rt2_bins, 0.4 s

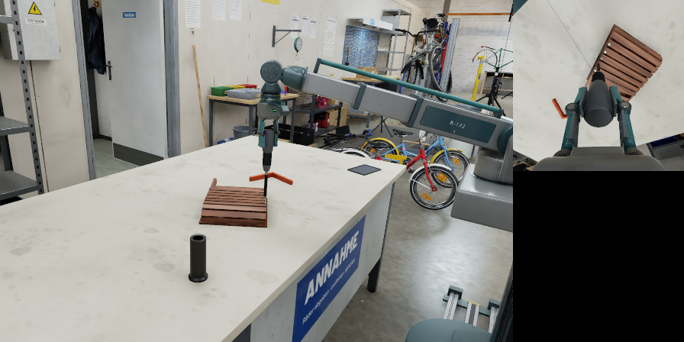R 710 349 245, 0 0 -100, 47 88 0, 36. Base. Camera 84 1383 540, 51 -80 -31, -83 -55 4

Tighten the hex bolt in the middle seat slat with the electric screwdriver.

0 119 143 127 110 116 129 184 128 128 128
